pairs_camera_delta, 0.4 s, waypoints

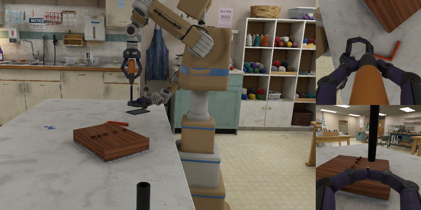R -146 2 1510, -60 17 -78, -80 -15 58, 0, tips 0 -7 129, 0 5 130. L -140 -154 1483, -5 96 26, -100 -3 -6, 23, tips 0 19 146, 0 -20 145. Base. Camera 506, 3 -97 -23

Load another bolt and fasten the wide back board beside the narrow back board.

R: position x=+0 y=-14 z=+4 thumb thumb_x=+0 thumb_y=+4 thumb_z=-3 index index_x=+0 index_y=-7 index_z=-5 | L: position x=+0 y=-1 z=+0 rotation rx=+0.0 ry=+0.0 rz=+0.1 grip=-15 thumb thumb_x=+0 thumb_y=-28 thumb_z=-13 index index_x=+0 index_y=+40 index_z=-23 | base forward=+0 left=+0 turn_left=+0.0
